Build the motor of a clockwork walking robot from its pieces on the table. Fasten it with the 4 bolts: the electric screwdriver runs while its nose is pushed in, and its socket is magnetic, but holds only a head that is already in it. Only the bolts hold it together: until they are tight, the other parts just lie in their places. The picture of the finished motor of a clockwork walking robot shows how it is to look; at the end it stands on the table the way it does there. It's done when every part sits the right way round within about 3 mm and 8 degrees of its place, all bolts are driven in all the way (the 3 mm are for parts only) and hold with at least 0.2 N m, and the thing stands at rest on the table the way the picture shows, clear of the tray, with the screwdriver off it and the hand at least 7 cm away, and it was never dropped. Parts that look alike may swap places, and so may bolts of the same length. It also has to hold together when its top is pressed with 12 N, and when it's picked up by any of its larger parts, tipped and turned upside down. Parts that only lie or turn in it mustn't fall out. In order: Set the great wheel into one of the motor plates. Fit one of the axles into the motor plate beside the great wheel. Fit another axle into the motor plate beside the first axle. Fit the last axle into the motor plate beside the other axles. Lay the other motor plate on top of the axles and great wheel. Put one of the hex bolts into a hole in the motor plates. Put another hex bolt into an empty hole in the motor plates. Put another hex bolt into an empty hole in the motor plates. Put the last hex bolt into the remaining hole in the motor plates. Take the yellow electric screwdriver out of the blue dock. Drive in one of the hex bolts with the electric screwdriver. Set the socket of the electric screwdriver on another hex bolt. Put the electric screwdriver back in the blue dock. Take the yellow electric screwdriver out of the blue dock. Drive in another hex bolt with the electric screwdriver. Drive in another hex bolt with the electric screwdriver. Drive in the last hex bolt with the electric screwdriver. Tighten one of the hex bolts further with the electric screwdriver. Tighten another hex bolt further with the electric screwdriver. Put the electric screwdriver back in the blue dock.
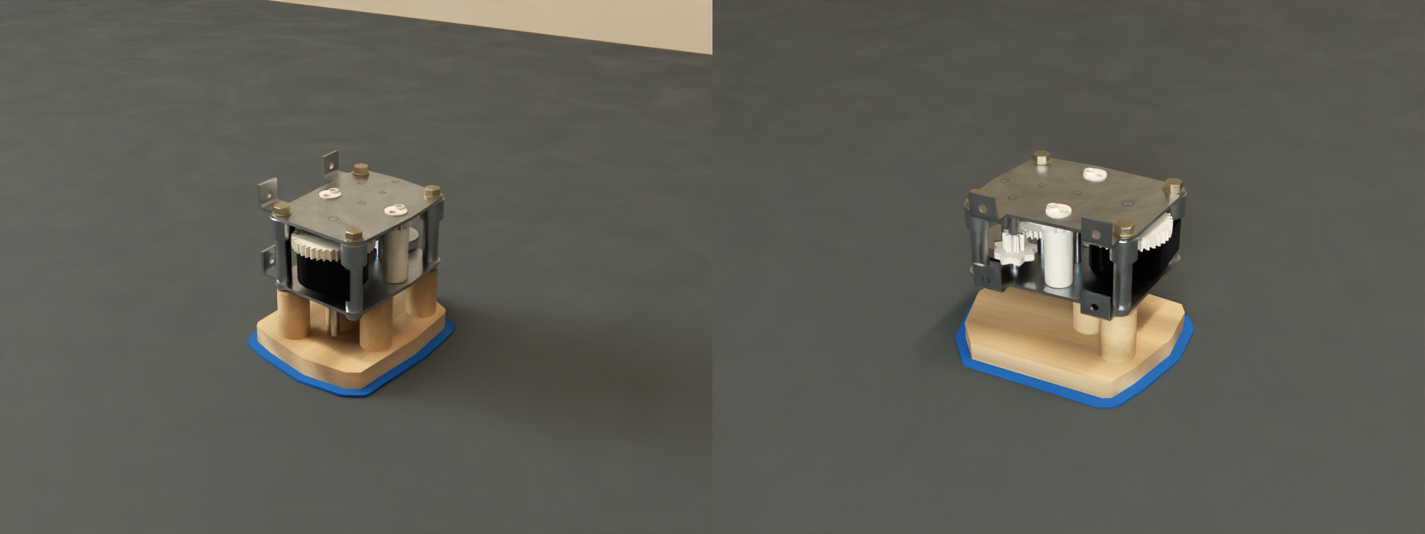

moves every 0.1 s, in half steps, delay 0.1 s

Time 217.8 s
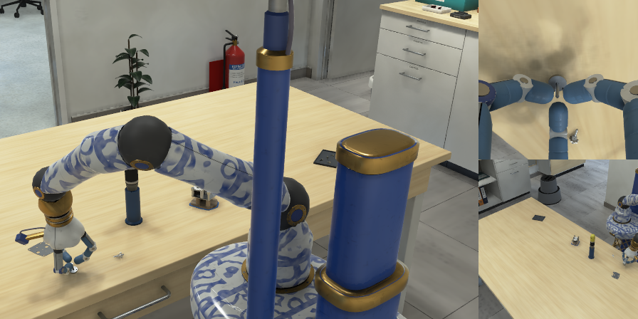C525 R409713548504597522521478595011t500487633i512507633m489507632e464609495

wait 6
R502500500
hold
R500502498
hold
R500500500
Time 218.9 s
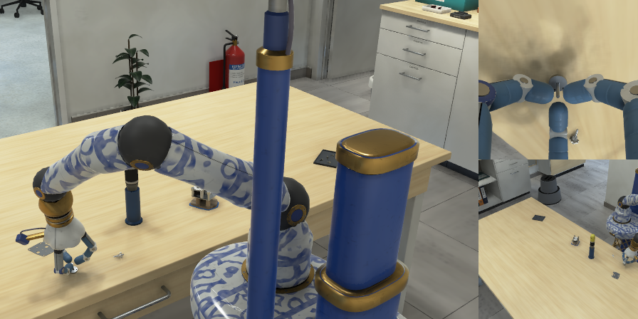C525 R409713548504597522521478595011t500487633i512507633m489507632e464609495

hold
hold
hold
hold
hold
hold
hold
hold
R500498500
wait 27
Rt500503500i498498500m502499500
Rt500505500i496497500m504498500
Rt500505500i495497500
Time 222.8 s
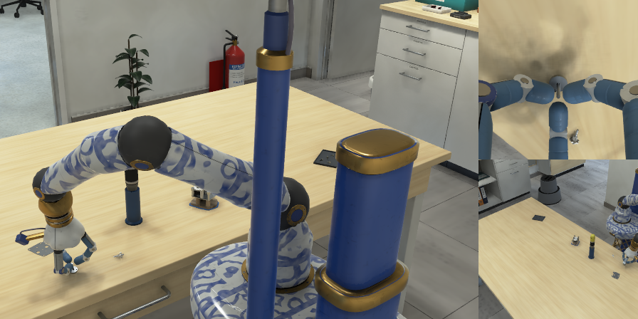C525 R409713548504597522521478595009t500488633i511506633m489506632e464609495

Rt500505500i495497500m504497500
Rt500505500i495497500m504497500
Rm504497500
Rt500502498i496498497m503498498
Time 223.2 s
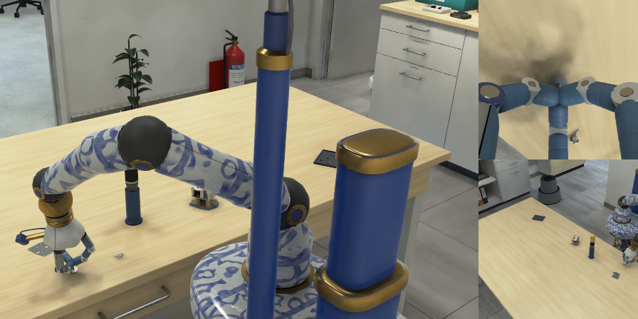C525 R409713548504597522521478595000t500493633i506503634m493504633e464609495

Rt500503497i495497495m505497496
hold
Rt500503497m505498496
Rt500504497i494497494m505497495
Ri493497494m506497495
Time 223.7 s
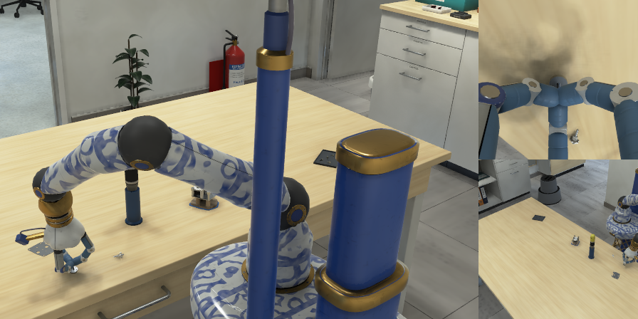C525 R409713548504597522521478595000t500494633i506503633m493504633e464609495

Rt500505497i492496494m507497495
Rt500505496i492496493m508496494
Ri491495492
Rt500506496i490495492m509495493
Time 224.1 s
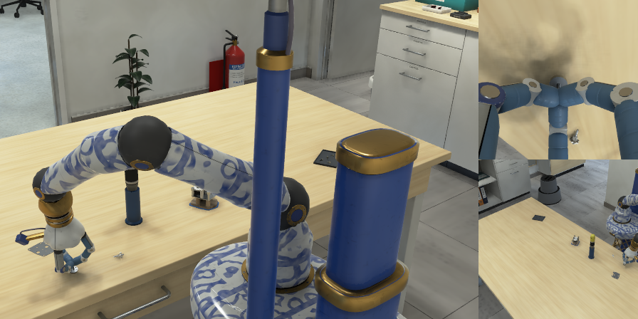C525 R409713548504597522521478595000t500494632i506503633m493504633e464609495

Rt500506495i490494491m510495492
Rt500507495i489494490
Ri488493489m511494491
Rt500508494
Ri487493488m512494490
R500498500
R500496500
R500496502
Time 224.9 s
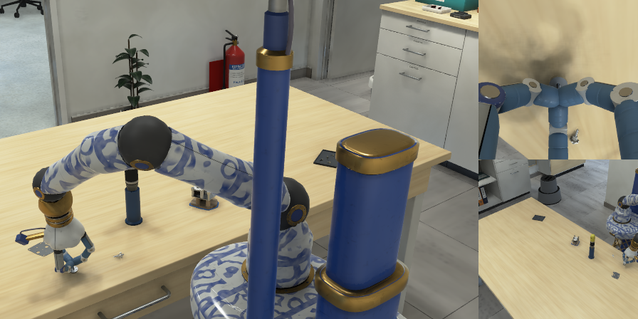C525 R409713548504597522521478595000t500494632i506503633m493504633e464609495

hold
R500498500
hold
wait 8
R500494500
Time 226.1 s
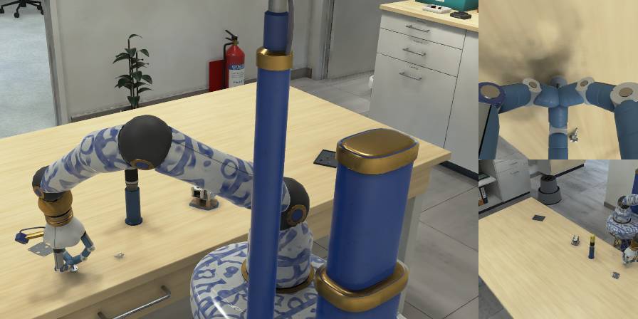C525 R409712548504597522521478595000t500494632i506503633m493504633e464609495

R500484500
R500470500
R500458502i487492487
R503444505e521476498
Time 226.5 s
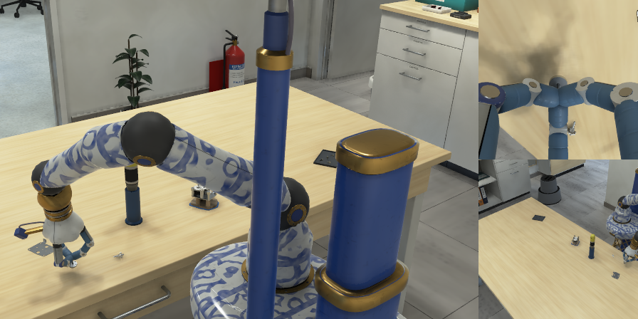C525 R409708548503597522520478595000t500494632i506503633m493504633e466607495

R507434508500496500500
R529446527497486497500
R552468552495476495500
R565486566495472495500
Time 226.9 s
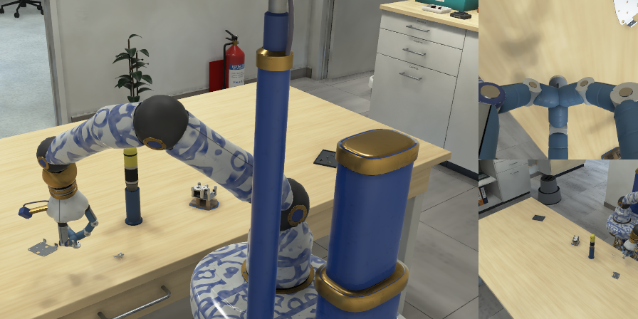C525 R413696552503598521513479597000t500494632i506503633m493504633e471600497

R567496568495470495500
R569498568495468495500t500508495e522466550
R571498569493468492500
R569498568495468495500
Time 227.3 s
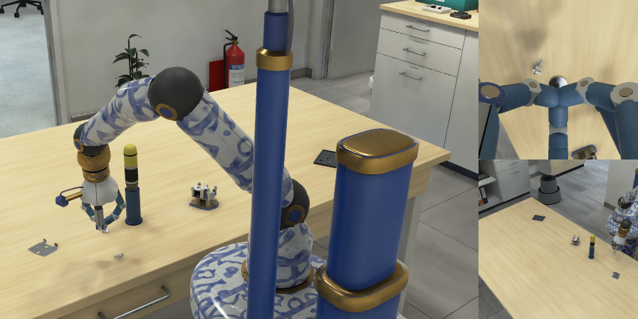C525 R428695566502599517490483598000t500494632i506503633m493504633e477591508

R568500570495468495500
R569498568495468495500
R569498568495468495500
R569498568495468497500
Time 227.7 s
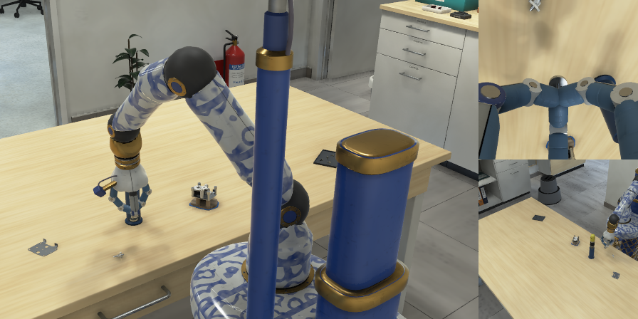C525 R443695581501599513466488593000t500494632i506503633m493504633e482585521

R569500566495470497500m511494491
R569498568495468497500t500507495
R569498568497468497500e516496549
R569498568497468497500
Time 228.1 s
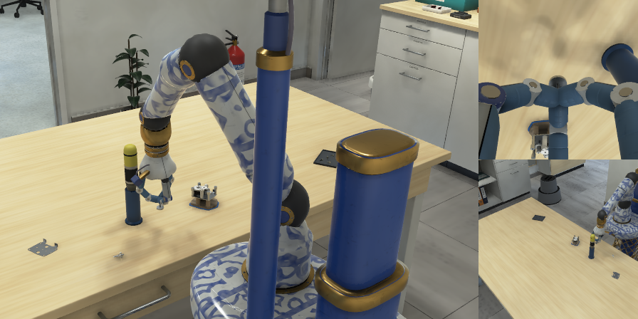C525 R458695596500600509444493583000t500494632i506503633m493504633e488582533

R569500566497468497500
R569500568496468499500
R569500568496468499500
R569500566496468499500
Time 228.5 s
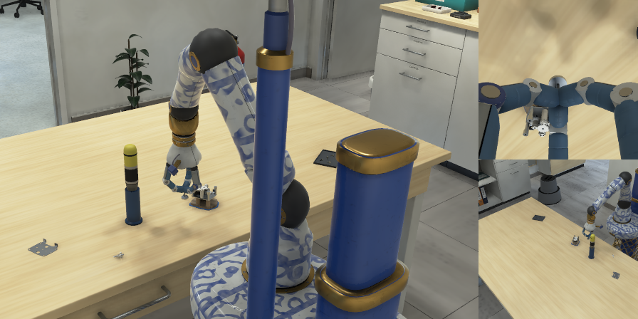C525 R473695610499600505426496567000t500494632i506503633m493504633e492582545

R567500566496468499500
R562500561496472499500
R553500555496476499500e509516543
R544504542498480500500i486492486
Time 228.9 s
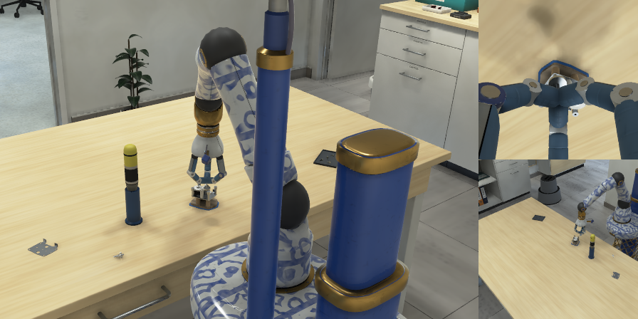C525 R487695624499600502413498550000t500494632i506503633m493504633e496584557

R532510532498484500500
R518514518500490500500
R505514507
hold
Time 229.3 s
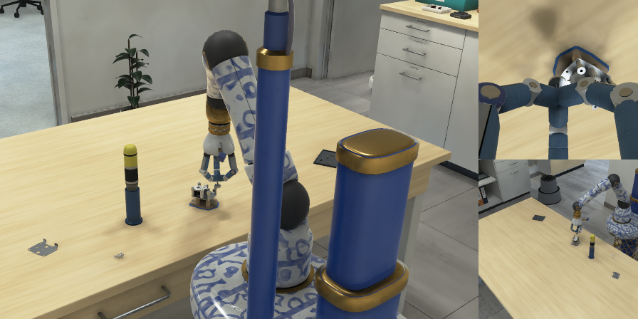C525 R493697630499600500408499540000t500494632i506503633m493504633e498587563

hold
hold
R500500500
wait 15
Ri486491485
hold
hold
hold
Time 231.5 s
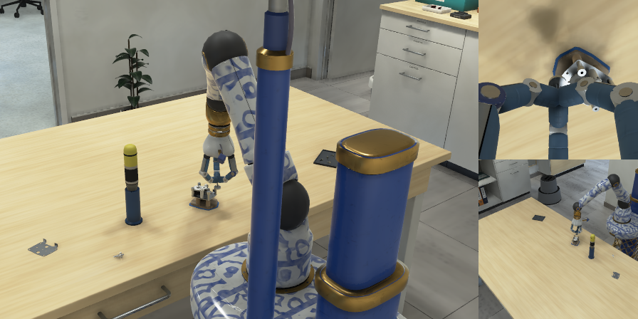C525 R493698629499600501409499540000t500494632i506503633m493504633e497588564

hold
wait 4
R500494500t500507496
R500488500
R500476500
